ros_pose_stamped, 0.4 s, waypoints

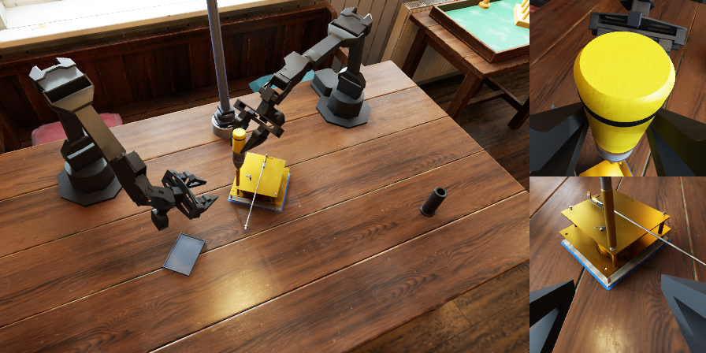R 333 -181 134, -18 81 -56, 97 23 0, 59. L 303 -80 247, 31 -72 -62, -92 -39 0, 33. Camera 937 -359 1001, -54 31 -78, 42 91 7
right_pose: {position: {x: 0.3334, y: -0.1807, z: 0.1344}, orientation: {x: -0.549, y: -0.693, z: -0.293, w: 0.365}}
right_gripper: {position: 0.0594}
left_pose: {position: {x: 0.3033, y: -0.0796, z: 0.2469}, orientation: {x: 0.752, y: -0.496, z: 0.362, w: 0.238}}
left_gripper: {position: 0.0334}

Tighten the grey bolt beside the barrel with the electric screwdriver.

right_pose: {position: {x: 0.3334, y: -0.1807, z: 0.1342}, orientation: {x: -0.549, y: -0.693, z: -0.293, w: 0.365}}
left_pose: {position: {x: 0.3034, y: -0.0803, z: 0.2421}, orientation: {x: 0.754, y: -0.497, z: 0.359, w: 0.236}}
left_gripper: {position: 0.0225}
